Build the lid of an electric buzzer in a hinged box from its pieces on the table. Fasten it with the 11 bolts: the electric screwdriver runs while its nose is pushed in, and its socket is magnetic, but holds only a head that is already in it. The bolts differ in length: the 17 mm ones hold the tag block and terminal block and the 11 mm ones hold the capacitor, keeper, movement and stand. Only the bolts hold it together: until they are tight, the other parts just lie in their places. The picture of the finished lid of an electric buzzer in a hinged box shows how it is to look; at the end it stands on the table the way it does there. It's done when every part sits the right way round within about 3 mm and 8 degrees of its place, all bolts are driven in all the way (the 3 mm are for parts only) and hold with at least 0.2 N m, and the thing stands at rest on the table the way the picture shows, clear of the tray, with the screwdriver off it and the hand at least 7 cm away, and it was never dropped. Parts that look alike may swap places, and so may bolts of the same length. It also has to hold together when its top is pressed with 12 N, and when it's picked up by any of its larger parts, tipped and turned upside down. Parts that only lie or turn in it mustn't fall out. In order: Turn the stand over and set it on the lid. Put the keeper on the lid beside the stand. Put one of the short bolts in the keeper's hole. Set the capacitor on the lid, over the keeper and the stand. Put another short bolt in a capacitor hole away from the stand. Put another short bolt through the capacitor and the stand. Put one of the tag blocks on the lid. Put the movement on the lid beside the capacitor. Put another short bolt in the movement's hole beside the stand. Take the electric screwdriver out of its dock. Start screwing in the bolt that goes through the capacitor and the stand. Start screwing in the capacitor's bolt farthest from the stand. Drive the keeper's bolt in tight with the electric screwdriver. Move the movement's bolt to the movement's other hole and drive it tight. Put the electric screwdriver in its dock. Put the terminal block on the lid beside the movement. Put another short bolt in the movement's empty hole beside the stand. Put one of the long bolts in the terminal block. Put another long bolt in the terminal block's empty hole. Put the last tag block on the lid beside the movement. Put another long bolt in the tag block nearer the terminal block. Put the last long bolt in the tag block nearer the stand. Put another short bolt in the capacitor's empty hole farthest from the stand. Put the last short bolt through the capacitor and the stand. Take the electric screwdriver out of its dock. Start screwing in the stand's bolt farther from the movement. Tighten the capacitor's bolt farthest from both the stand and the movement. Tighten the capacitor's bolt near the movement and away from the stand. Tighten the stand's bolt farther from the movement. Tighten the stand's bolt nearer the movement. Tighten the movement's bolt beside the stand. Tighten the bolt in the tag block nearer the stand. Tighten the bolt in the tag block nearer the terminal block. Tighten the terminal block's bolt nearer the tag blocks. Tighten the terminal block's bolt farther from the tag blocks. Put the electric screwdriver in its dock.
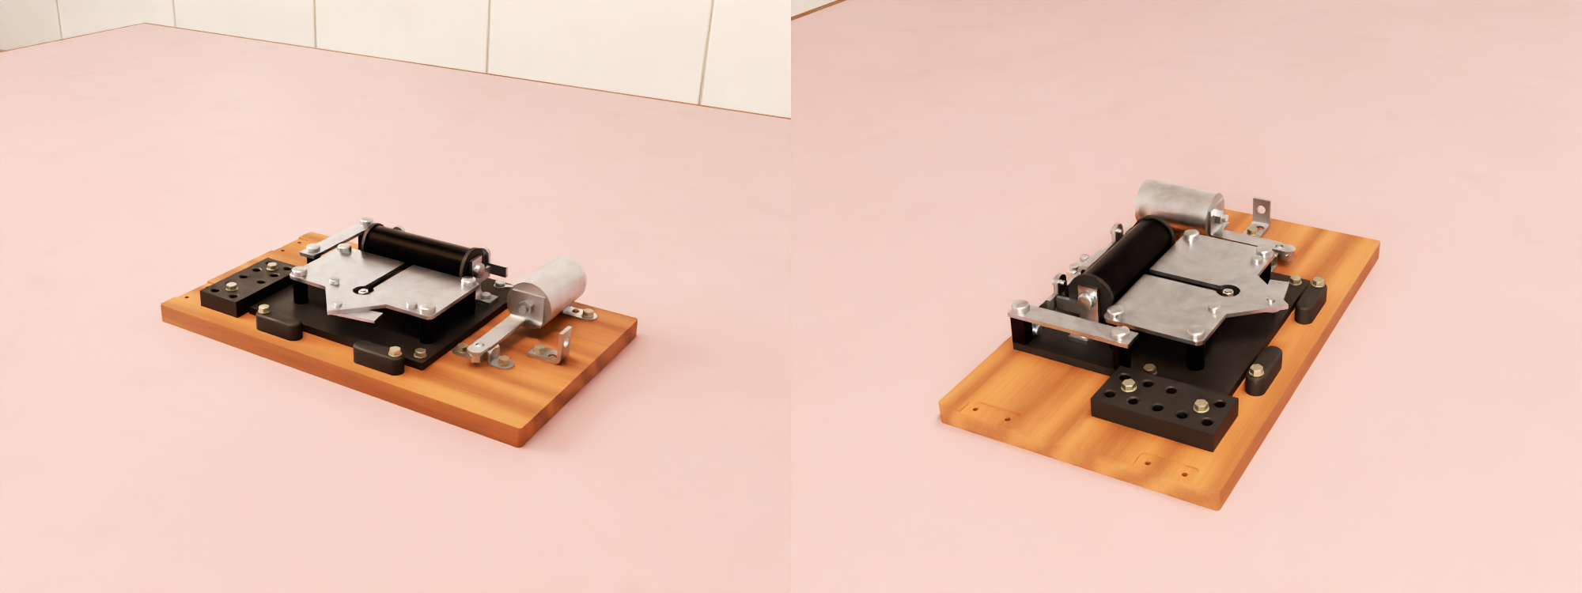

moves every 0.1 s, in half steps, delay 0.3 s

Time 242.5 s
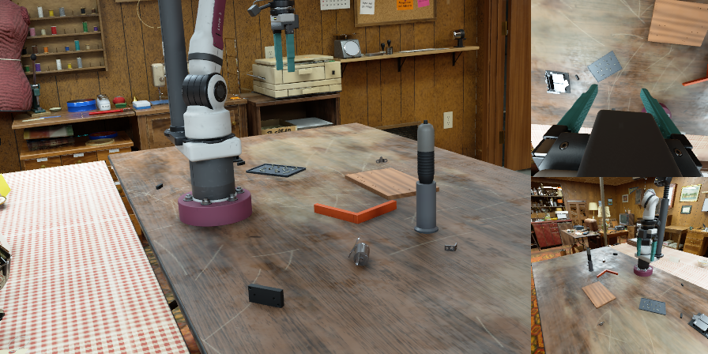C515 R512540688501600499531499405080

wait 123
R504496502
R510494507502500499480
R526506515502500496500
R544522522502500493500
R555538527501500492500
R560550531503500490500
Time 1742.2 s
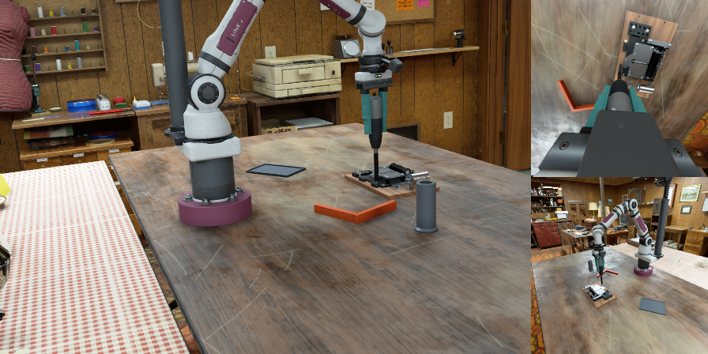C515 R563577632501600499591499542032

hold
hold
hold
hold
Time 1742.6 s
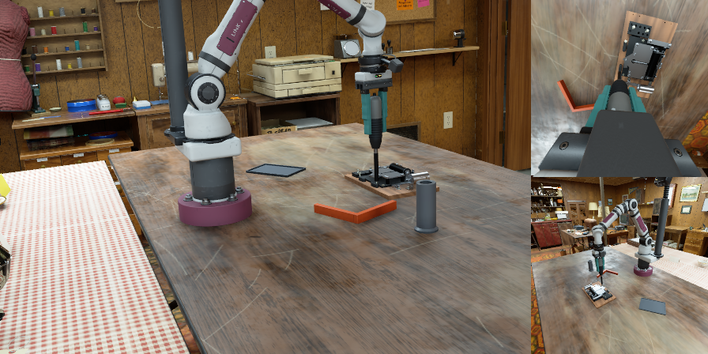C515 R563577632501600499591499542032

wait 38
R500506500
hold
R500504500
hold
hold
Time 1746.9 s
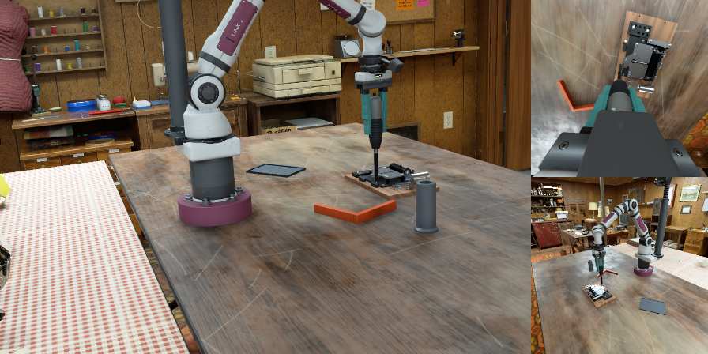C515 R563577632501600499591499542032

R500506500
hold
R500506500
R500508500
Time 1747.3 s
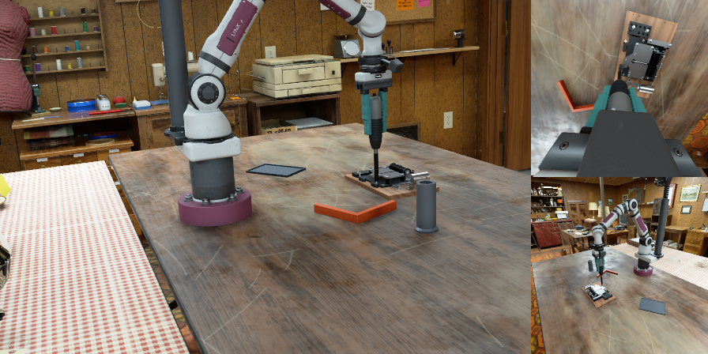C515 R563577632501600499591499542032

hold
hold
R498506501
hold
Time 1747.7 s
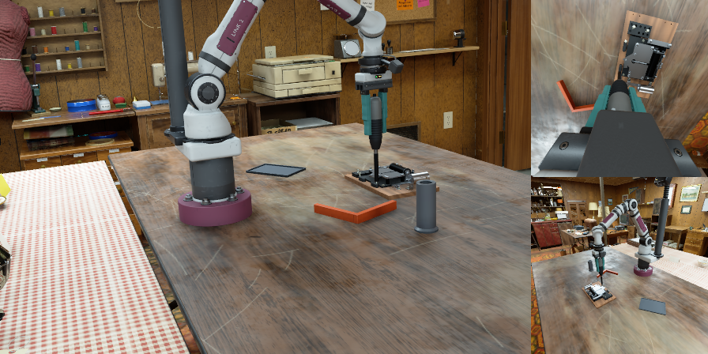C515 R563577632501600499591499542032

R498508501
hold
hold
hold
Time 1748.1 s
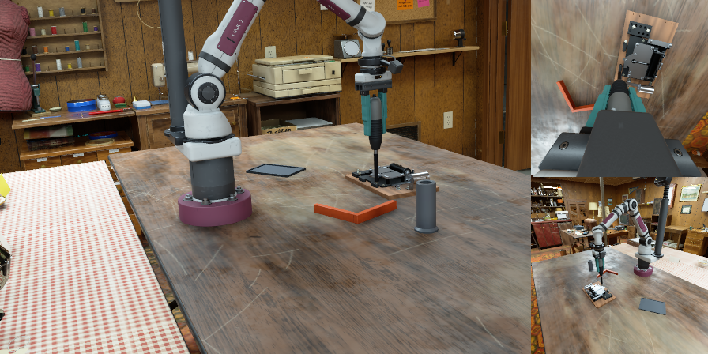C515 R563577632501600499591499542032

R500508500
hold
R499508498
hold
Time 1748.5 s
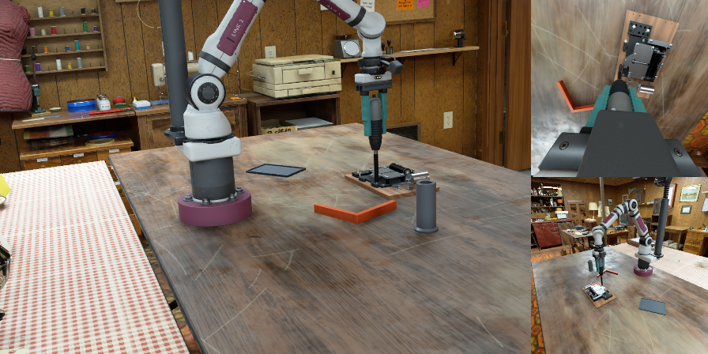C515 R563578632502600499591499542032

hold
hold
hold
R500508500
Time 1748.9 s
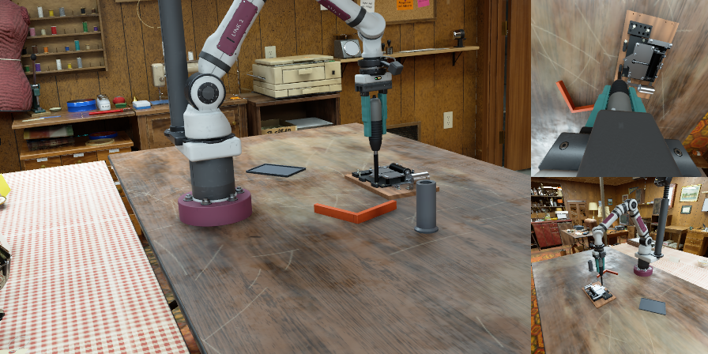C515 R563578632502600499591499542032

hold
hold
R499508498
R500508497
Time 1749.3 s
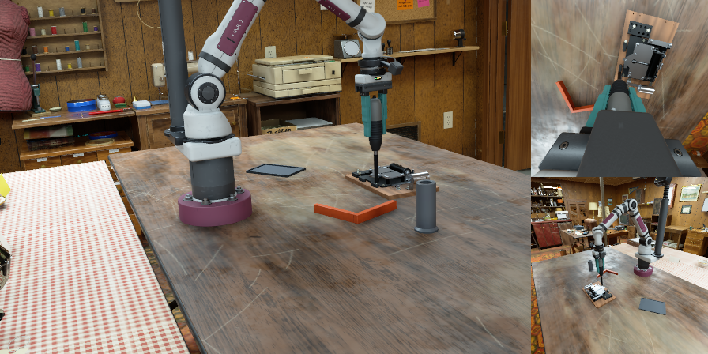C515 R563578632501600499591499542032

R502508499
hold
hold
hold
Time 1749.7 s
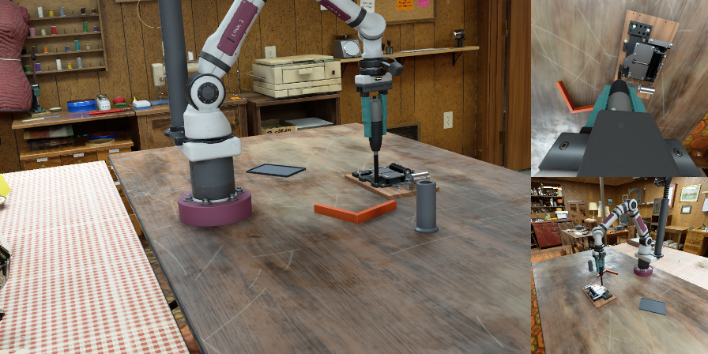C515 R563578632501600499591499542032

R500508500
hold
hold
R500508500
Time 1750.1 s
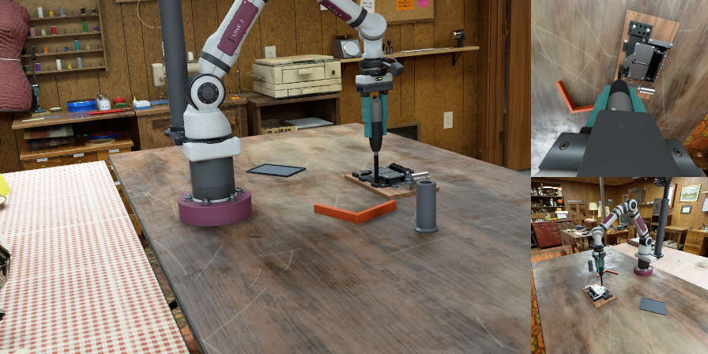C515 R563578632501600499591499542032

hold
hold
hold
hold
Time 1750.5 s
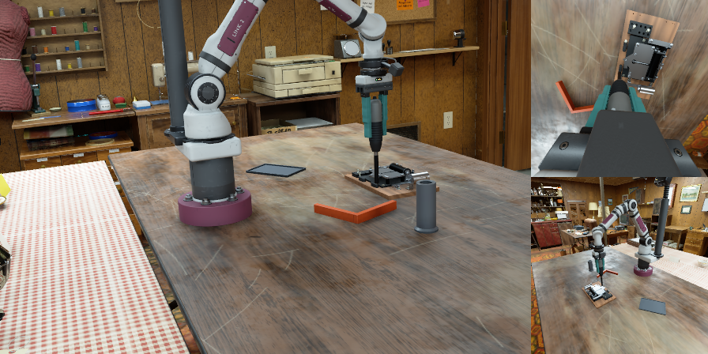C515 R563579632501600499591499542032

hold
hold
hold
hold
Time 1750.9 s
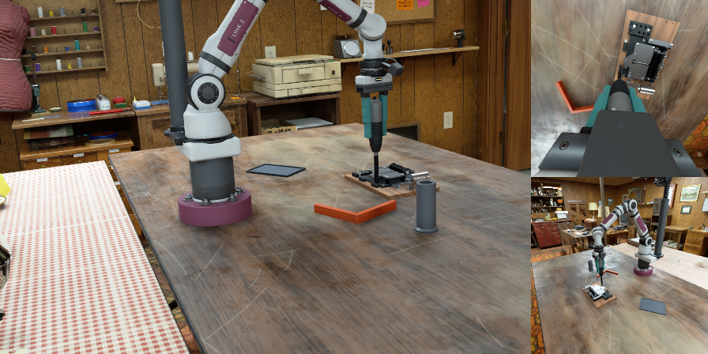C515 R563579632501600499591499542032

hold
hold
hold
hold
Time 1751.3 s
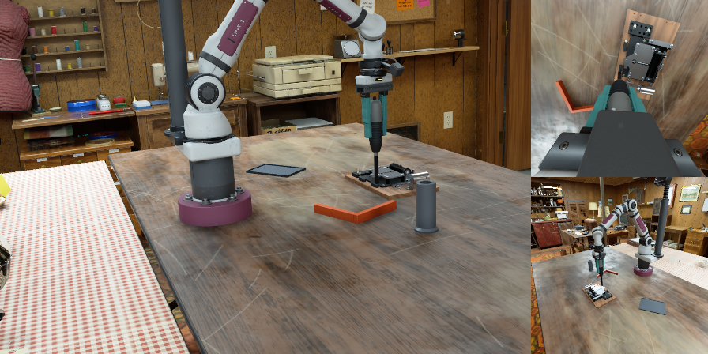C515 R563579632501600499590500543032

hold
hold
hold
hold
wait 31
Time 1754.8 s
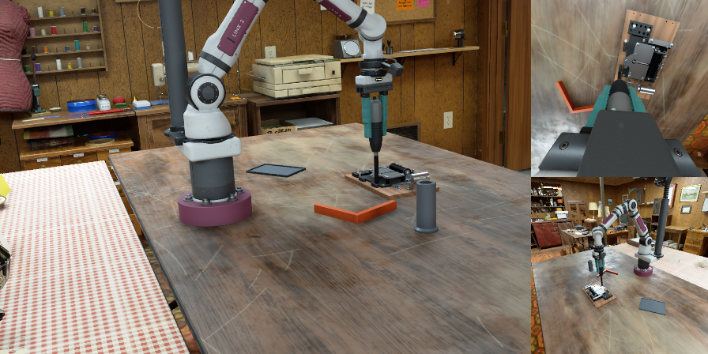C515 R563579632501600499591499542032

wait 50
R500504500
R500500500
R500496500
R500496500502496499500
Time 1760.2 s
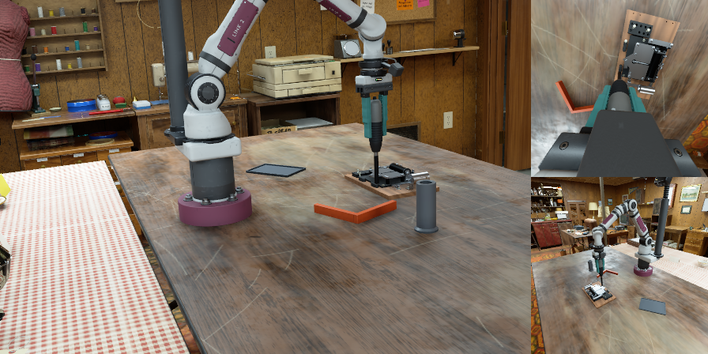C515 R563579632501600499591499542032

R500498500502494499500
R501496502500496500500
R501494502
R502492499
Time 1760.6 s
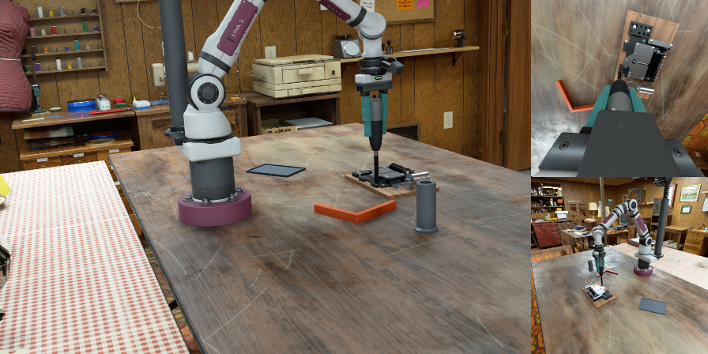C515 R563578632501600499590499544032

R500486500
R498474504
R492462513
R480462537500502500500
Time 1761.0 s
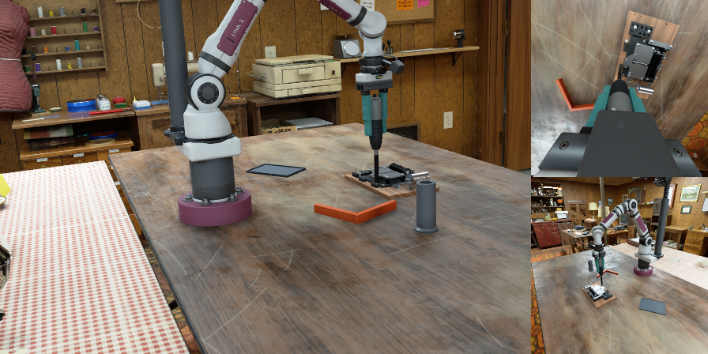C515 R563577632501600499589499545032

R470472557
R465488563500502500500
R467502559501504502500
R474514546
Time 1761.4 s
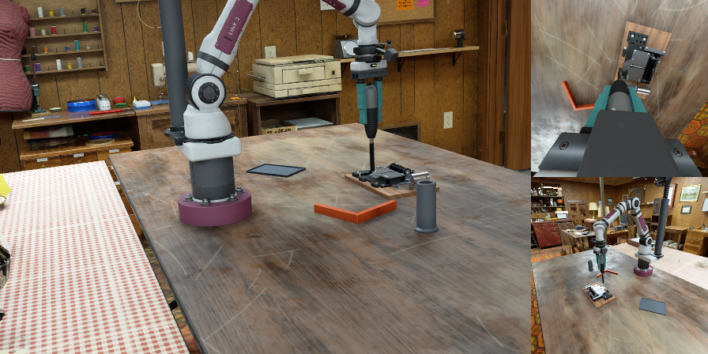C515 R560570638502600499590499544032

R483520530501502502500
R490520517
R496514508
hold
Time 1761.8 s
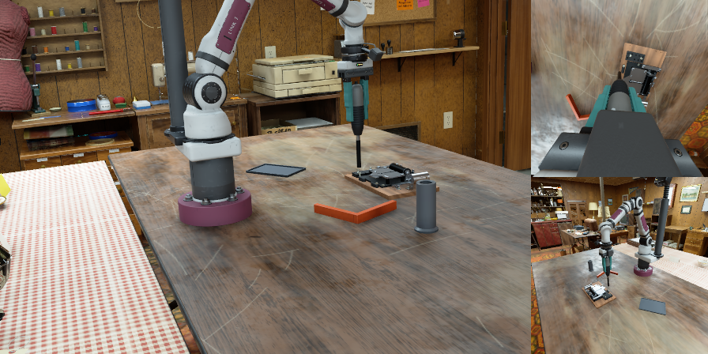C515 R554571649501600499591499542032

R501500502
hold
R500498500
hold
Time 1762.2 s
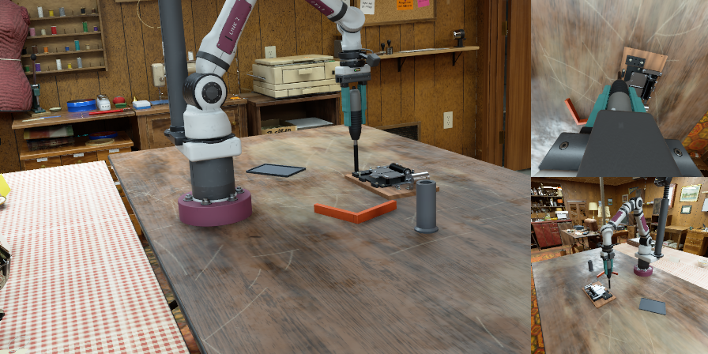C515 R553574650501600499591499542032

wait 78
R505496504
R513496511
R515498514
R510502510
R504506505
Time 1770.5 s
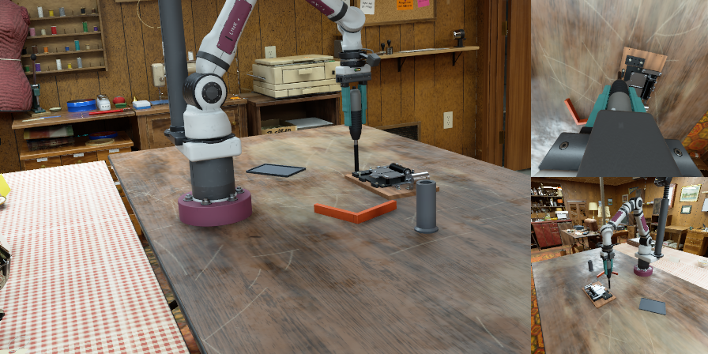C515 R553574651501600499591499542032

hold
R500502500
hold
R500502500
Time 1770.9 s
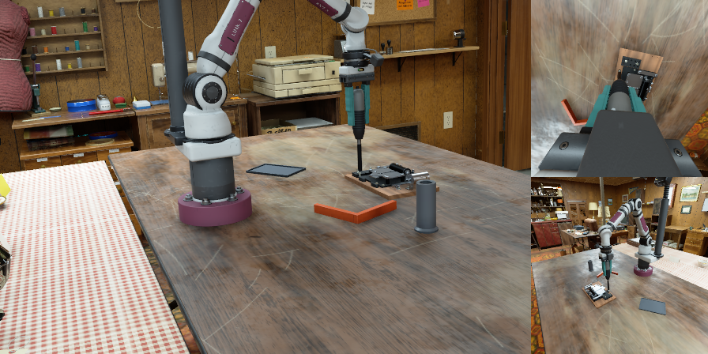C515 R556575653501600499591499542032

R501502502
R501502502
R502502499
R502506499
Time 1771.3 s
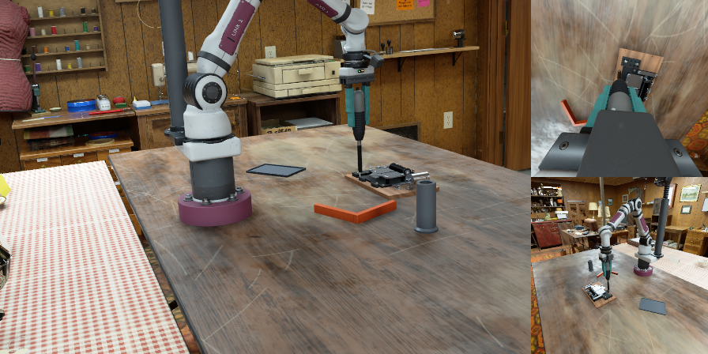C515 R556575653501600499591499542032

R500508500
R500508500
hold
hold
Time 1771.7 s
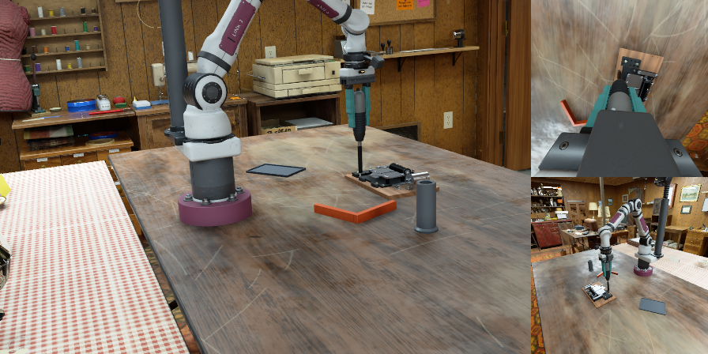C515 R556576653501600499591500542032

hold
hold
hold
hold
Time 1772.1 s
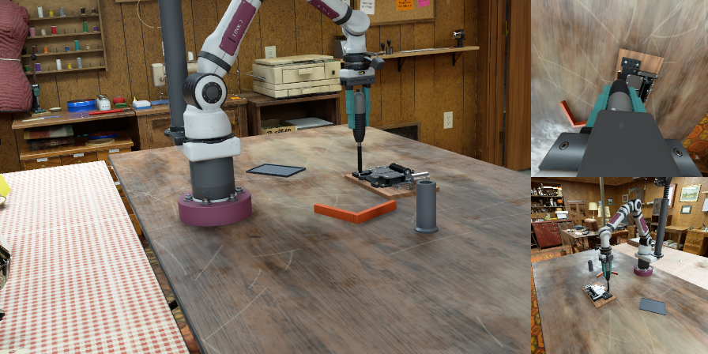C515 R556576653500600500591500542032

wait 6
R499500498
R499496498
R500494500
R501492502
R501490502
R501490502
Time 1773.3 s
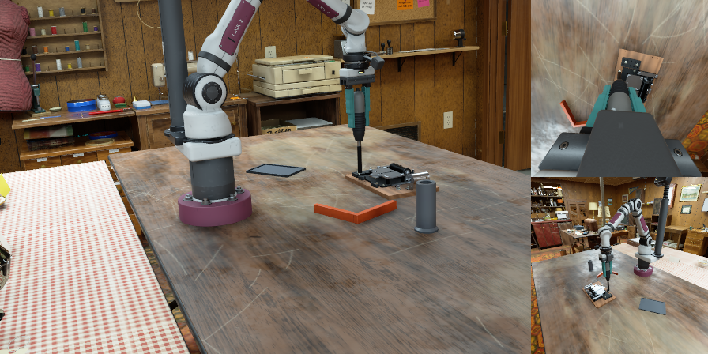C515 R556576653501600500591499542032

R500492500
R498494501
hold
hold
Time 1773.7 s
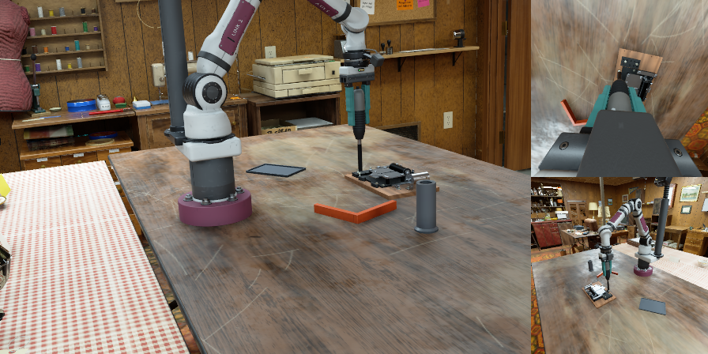C515 R556574653501600499591499542032

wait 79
R500498503
R499498508
R497498512
R497502512
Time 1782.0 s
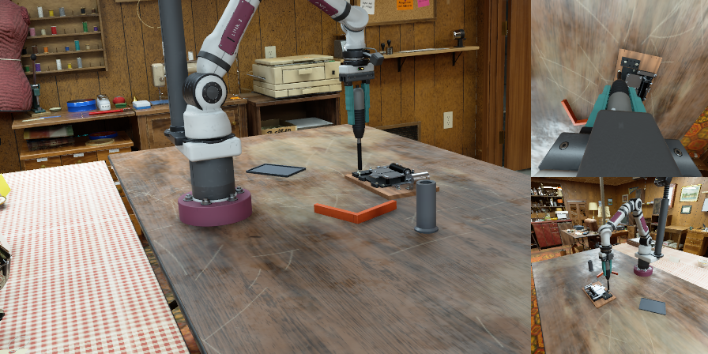C515 R556574654501600499591499542032

R497502510
hold
hold
hold
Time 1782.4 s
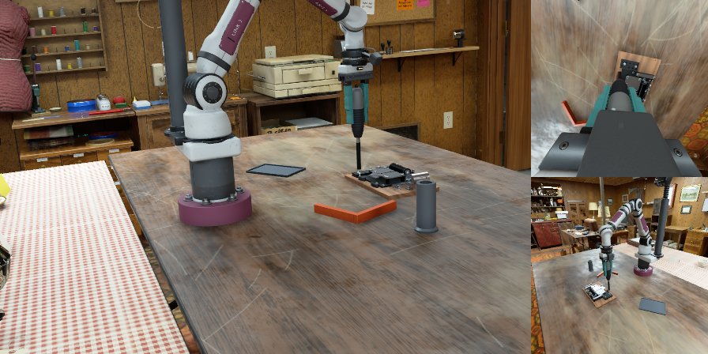C515 R555574656501600499591499542032

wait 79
R502498499
R501498492
R502498486
R503500488
R502502493
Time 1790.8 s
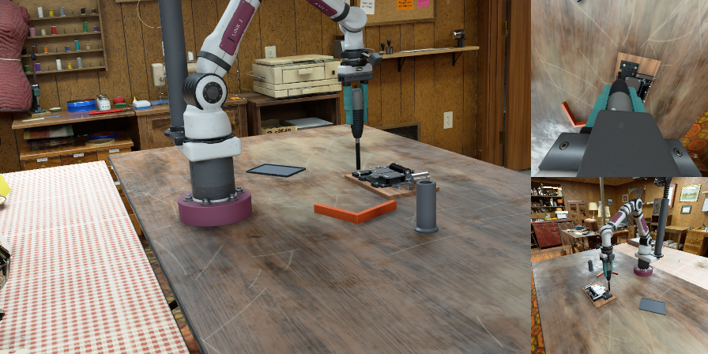C515 R555574656501600499591499542032

R502502499
R500502500
R500502500
R502502499
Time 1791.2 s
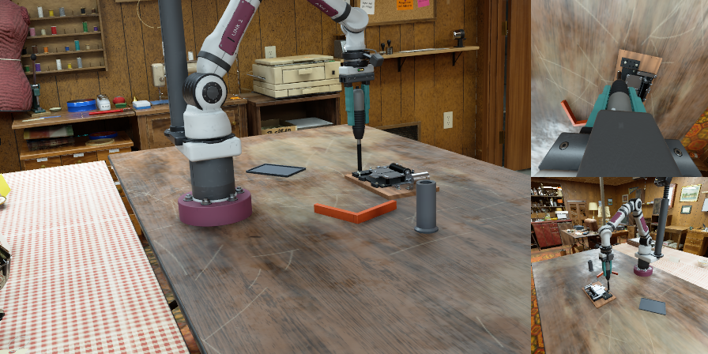C515 R556575654501600499591499542032

R502502499
R500502500
hold
R502500499
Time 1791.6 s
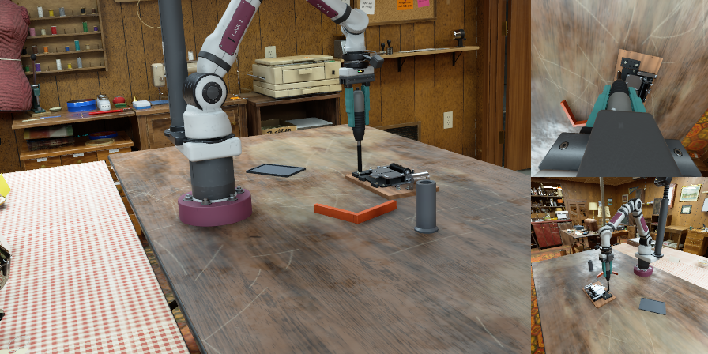C515 R556575654501600499591499542032

R502500496
hold
R499500496
hold
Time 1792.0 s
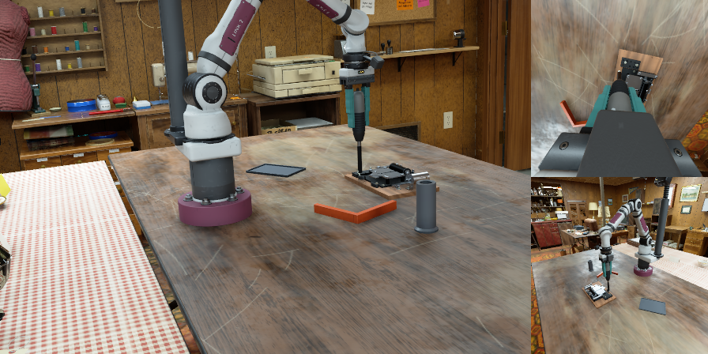C515 R556576654501600499591499542032

R500504497
hold
R500504500
hold
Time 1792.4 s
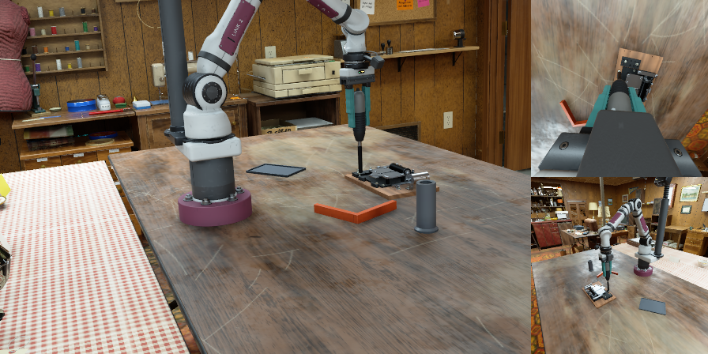C515 R556576653501600500591499542032

R499504498
hold
hold
R500504500
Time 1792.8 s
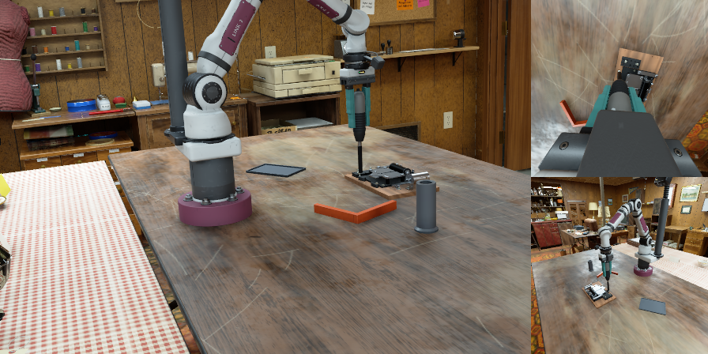C515 R556576653501600500591499542032

hold
hold
hold
hold
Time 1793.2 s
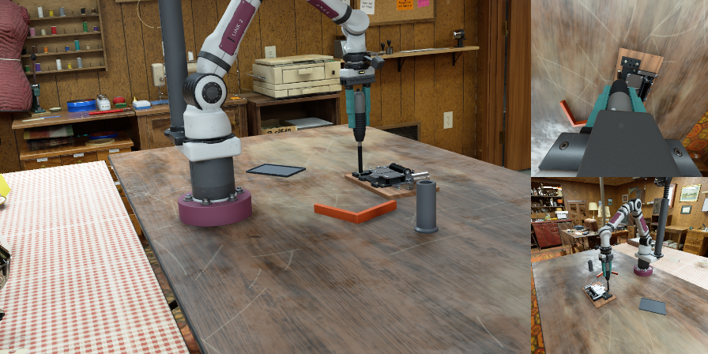C515 R556576653501600500591499542032

hold
hold
hold
hold
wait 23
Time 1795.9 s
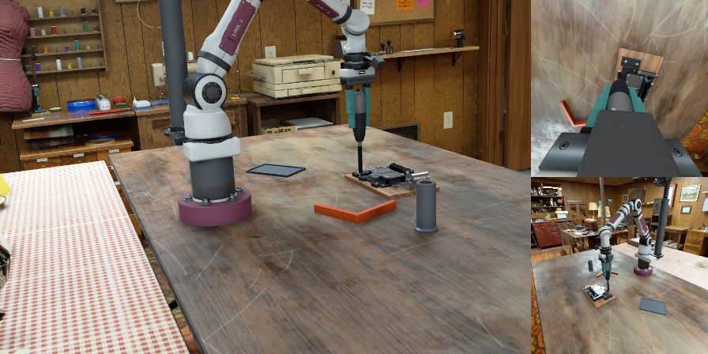C515 R556576653501600500591499542032

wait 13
R500502500
R498498501
R498496501
R498496501
R500492500
R498490501
R498492504
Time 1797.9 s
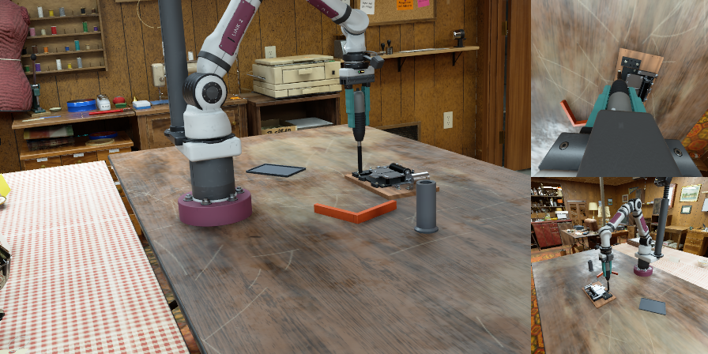C515 R556576653501600499591499542032

R496494508
R495496511
R495498511
R495498511
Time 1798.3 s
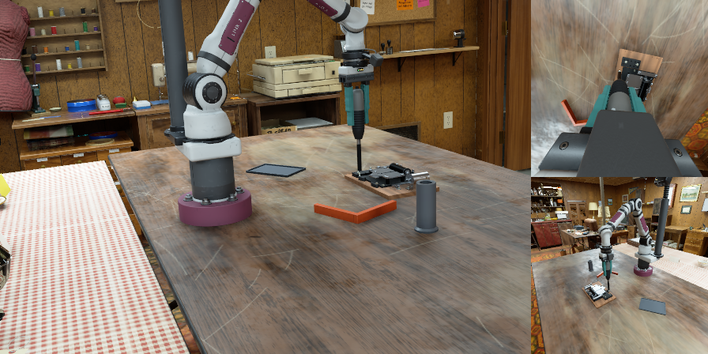C515 R555574653501600499591499542032

R498498507
hold
hold
hold
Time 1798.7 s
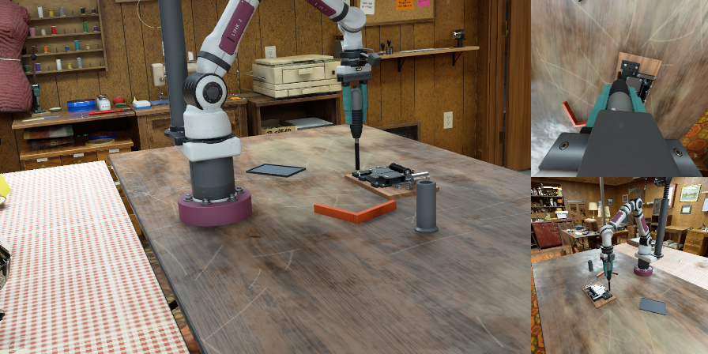C515 R554574656501600499591499542032

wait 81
R498500501
R498504501
R501506502
R501506502
R502506499
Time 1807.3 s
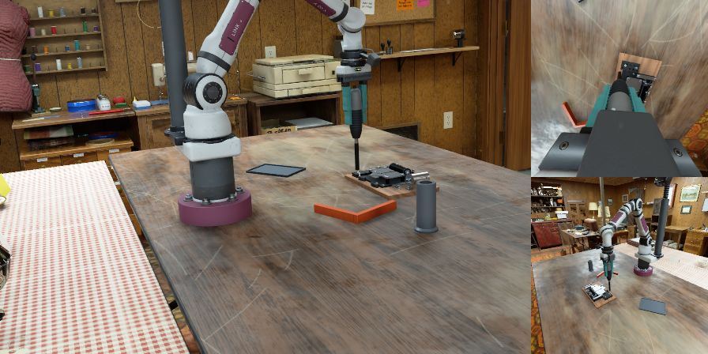C515 R554574656501600499591499542032

R500506497
hold
R499500498
hold
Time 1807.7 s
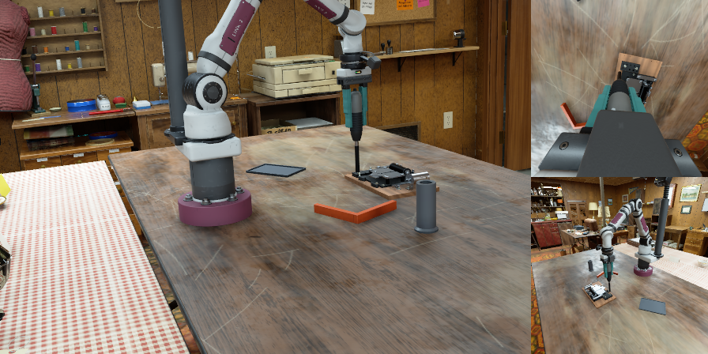C515 R554576656501600499591499542032

hold
hold
hold
hold
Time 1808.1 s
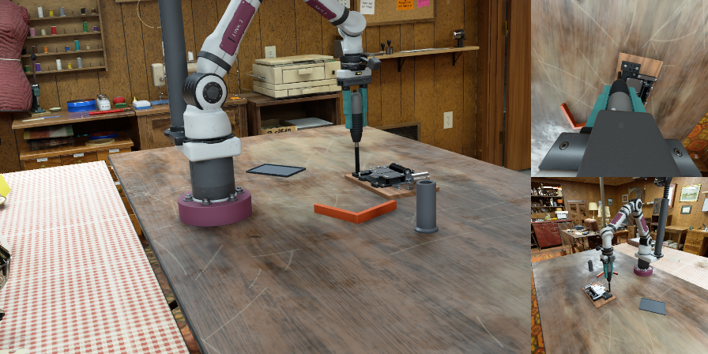C515 R554577656501600499591499542032

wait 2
R502498499
hold
R503498498
hold
R503498498
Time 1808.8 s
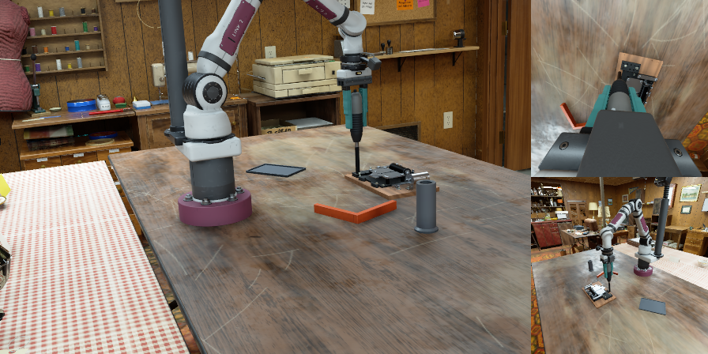C515 R554577656501600499591499542032

hold
R500496497
R500496497
R500498497
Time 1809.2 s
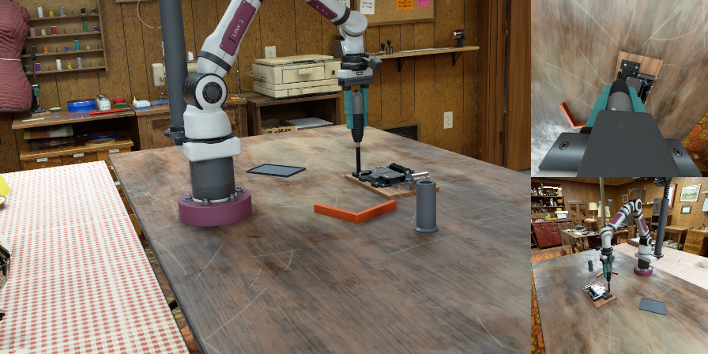C515 R555577655501600499591499542032

R502500499
R502500499
hold
hold
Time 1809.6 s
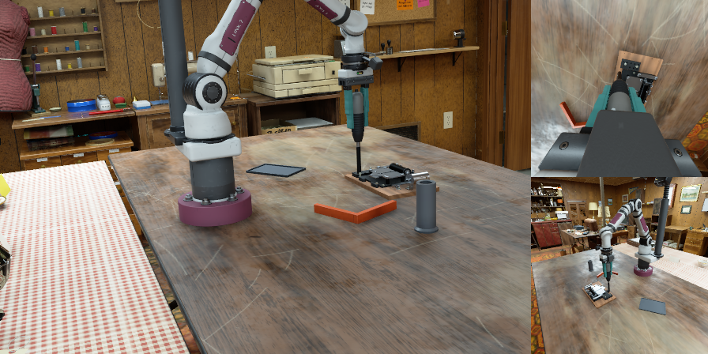C515 R555576655501600499591499542032

hold
hold
hold
hold
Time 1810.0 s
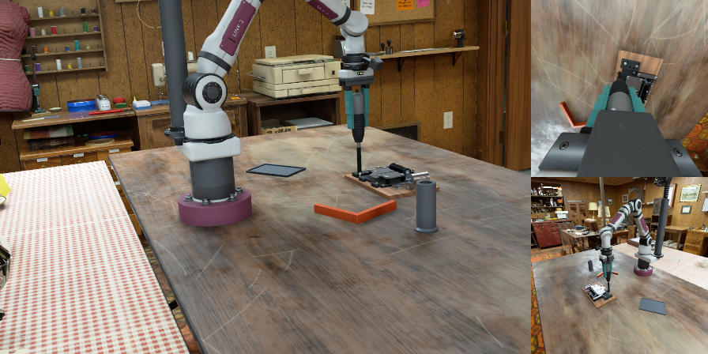C515 R555577654501600499591499542032

hold
hold
hold
hold
hold
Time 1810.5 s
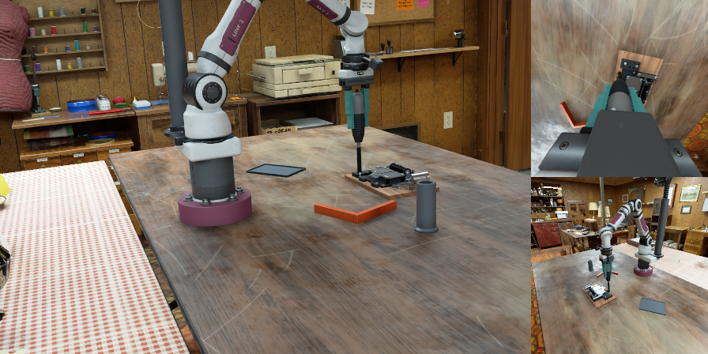C515 R555577654501600499591499542032

hold
hold
hold
hold
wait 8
